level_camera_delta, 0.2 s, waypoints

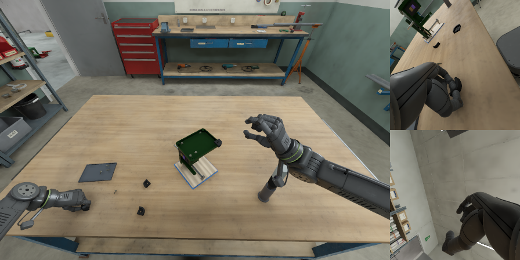R 126 265 293, -82 0 57, -20 -94 -27, 25, tips 13 13 91, 13 65 92, 5 36 62, -8 34 55, -18 32 50. L -461 668 232, 0 100 1, -92 0 -39, 0, tips 15 -32 89, 16 -48 90, 6 -38 52, -8 -36 47, -18 -35 43. Base. Camera 669, 0 69 72, 100 0 0

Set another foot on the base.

R482493499500491500500t500501500m500501499r500499499l500500500 L503488500499500499500t501495498i501505498m500500500r500501500l501501500 B500500500
